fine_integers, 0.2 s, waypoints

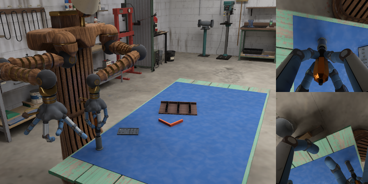R 473 -748 287, 0 0 -100, -33 94 0, 28, tips 0 -24 163, 146 0 157, 0 24 163, -144 0 159. L 402 -372 166, 0 0 -100, -81 58 0, 25, tips 0 20 179, 22 -1 178, 0 -24 179, -23 -1 179. Base. Camera 1338 -1448 866, -48 81 -33, 87 50 -3
47298,-74838,28747,-5311,30941,-47,2771,0,-2377,16296,14632,1,15726,2,2355,16284,-14424,22,15922,40219,-37181,16614,14315,-27911,30,2469,0,2029,17915,2177,-63,17843,-47,-2400,17925,-2276,-71,17868,0,0,0

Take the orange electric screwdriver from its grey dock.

47252,-74817,28772,-5310,30938,-51,2801,0,-2362,16253,14583,1,15737,2,2380,16220,-14674,22,15678,40169,-37057,19822,14306,-27918,45,1021,0,-476,16409,-1023,37,15646,-32,1262,15551,1144,54,15544,-1,3,-6
